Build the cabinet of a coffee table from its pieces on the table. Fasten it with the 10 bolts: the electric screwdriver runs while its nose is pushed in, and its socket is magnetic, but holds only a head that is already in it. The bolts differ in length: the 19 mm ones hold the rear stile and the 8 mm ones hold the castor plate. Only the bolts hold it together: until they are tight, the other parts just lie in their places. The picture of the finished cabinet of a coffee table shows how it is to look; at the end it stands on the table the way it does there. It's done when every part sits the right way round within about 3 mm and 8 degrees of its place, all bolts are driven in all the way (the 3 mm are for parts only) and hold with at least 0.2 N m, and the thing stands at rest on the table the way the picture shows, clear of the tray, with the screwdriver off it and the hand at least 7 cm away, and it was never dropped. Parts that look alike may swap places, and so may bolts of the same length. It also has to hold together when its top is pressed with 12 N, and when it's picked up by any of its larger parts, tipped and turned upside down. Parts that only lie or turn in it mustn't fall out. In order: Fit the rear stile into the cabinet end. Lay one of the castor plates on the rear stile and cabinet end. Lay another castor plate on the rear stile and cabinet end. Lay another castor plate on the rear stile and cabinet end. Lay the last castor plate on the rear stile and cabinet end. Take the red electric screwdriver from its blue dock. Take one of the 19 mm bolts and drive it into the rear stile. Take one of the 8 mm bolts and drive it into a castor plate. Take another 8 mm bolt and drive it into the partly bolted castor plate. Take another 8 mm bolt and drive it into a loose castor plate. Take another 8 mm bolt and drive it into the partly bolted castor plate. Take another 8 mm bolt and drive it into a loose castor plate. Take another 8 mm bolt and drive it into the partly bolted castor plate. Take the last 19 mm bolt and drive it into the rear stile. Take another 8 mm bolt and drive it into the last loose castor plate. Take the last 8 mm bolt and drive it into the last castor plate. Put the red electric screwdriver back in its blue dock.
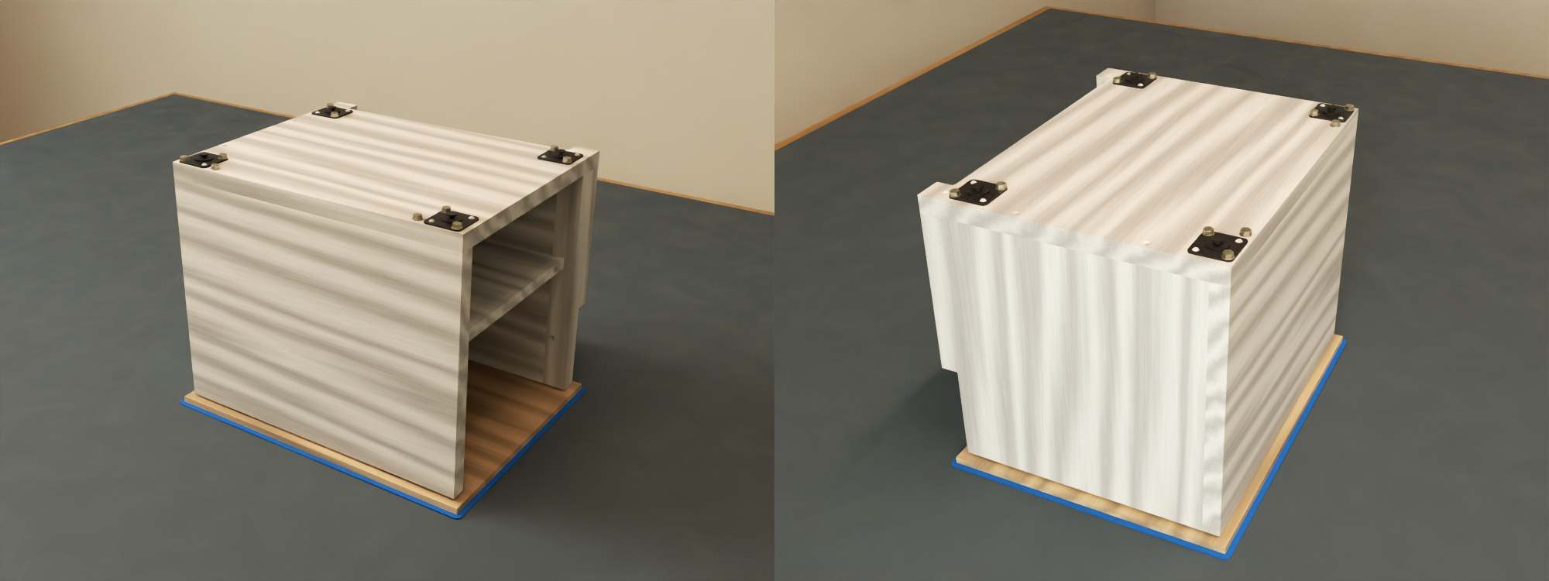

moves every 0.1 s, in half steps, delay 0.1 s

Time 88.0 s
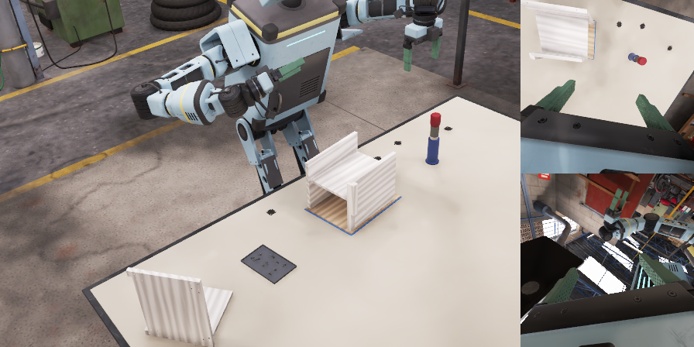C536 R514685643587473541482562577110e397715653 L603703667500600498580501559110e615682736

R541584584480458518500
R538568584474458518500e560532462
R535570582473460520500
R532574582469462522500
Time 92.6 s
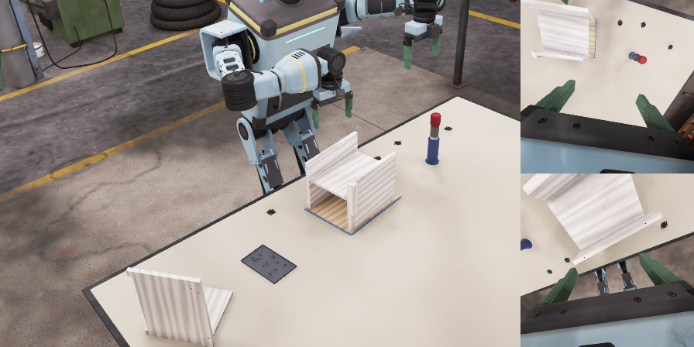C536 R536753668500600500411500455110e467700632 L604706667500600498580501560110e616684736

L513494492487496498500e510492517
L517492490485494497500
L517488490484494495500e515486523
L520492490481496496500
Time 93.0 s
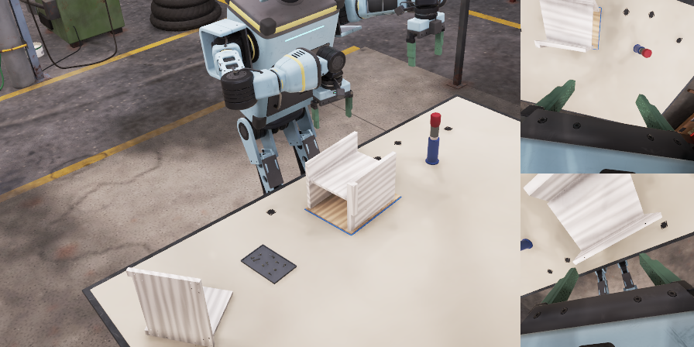C536 R536753668500600500411500455110e467700632 L607703665503599487578506562110e618682741

L521482488476496495500e519490531
L521472488474494496500e516480539
L523480489474494496500e521486540
Re503504500 L525484489471496496500e524492542
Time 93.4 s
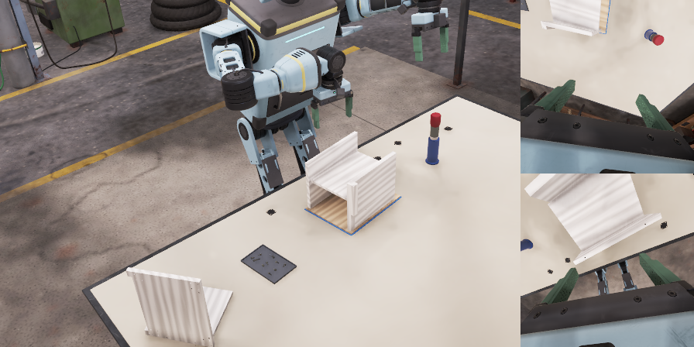C536 R536753668500600500411500455110e467700632 L612699662507595470576514564110e623679748

L525476489468496497500e522490548
L522462494465498497500e518482553
Re504506498 L521478495467498498500e524494552
L518470499464498499500e523494556
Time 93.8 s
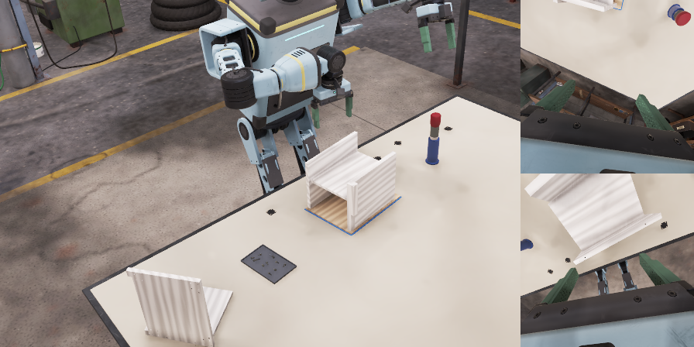C536 R536753668500600500411500455110e467699632 L617695660511586451575526561110e626677757

L515466503464500499500e521496560
L508450506461504499500e516488566
L507464507463506500500e516496563
L506468505461506496500e514504559
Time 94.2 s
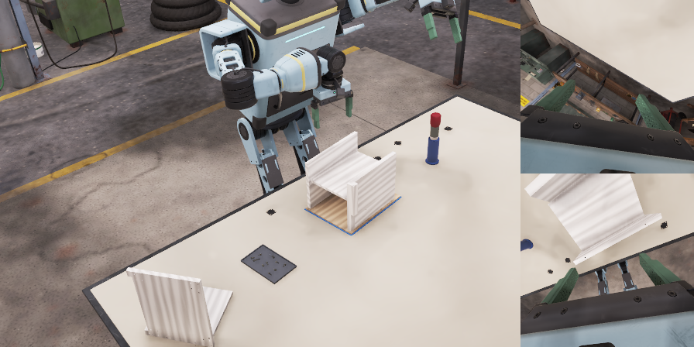C536 R536753668500600500411500455110e467700632 L620686661511567426575542550110e631676773

L501454498458510489500e510500554
L497456490457514481500e507504542
L490452483456516473500e504502528
L481454479459518465500e502504514
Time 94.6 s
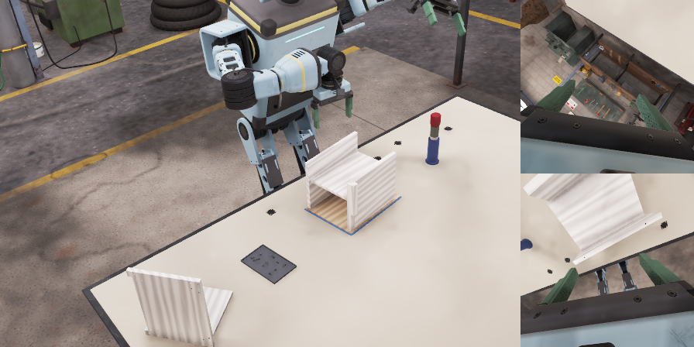C536 R536753668500600500411500455110e467699632 L620678660510542410582547532110e632676782

L468448479462522460500e500498507
L461472482469524458500e503506500
L447462488467528457500e500498500
L436486496472532457500e501502498
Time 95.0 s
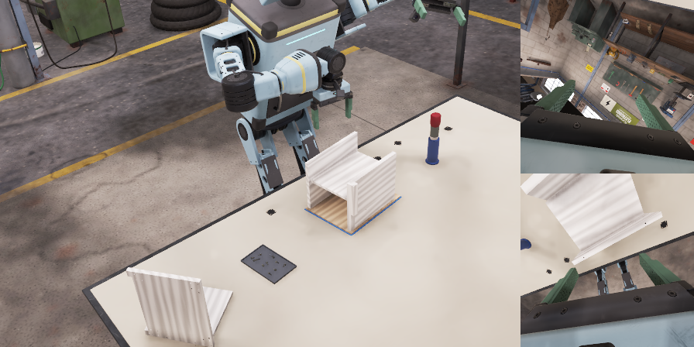C536 R536753668500600500411500455110e467699632 L613666656501510400598521503110e632676783

L427502502476534455500e502506497
L419506510478538455500
L414522517482540453500
L415534525485542452500
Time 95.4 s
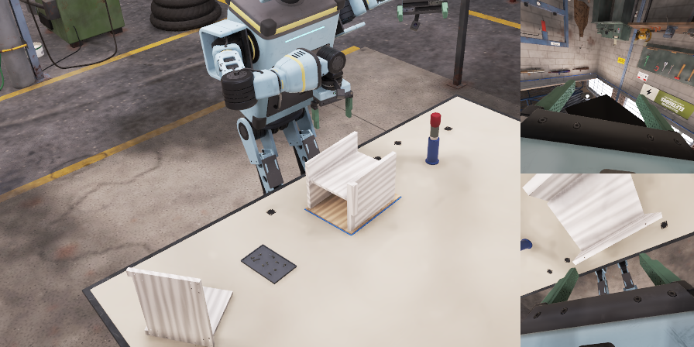C536 R536753668500600500411500455110e467699632 L598666656478497403597490478110e633677783

L417548533490542453500e497494500
Re503502500 L419562540494542454500e498498499
L426576545500542453500e500500497
R503494500498500499500 L434574553501544451500
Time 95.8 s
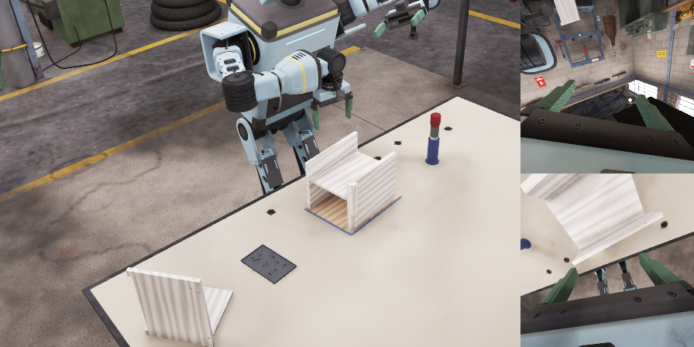C536 R536753668500600500411500455110e467699632 L577679664445506417571452449110e633676783

L451604554505542452500e501504496
L461596558505540452500e501502498
L475604558510536453500e500502497
Re499498502 L488602561512536452500e500498497
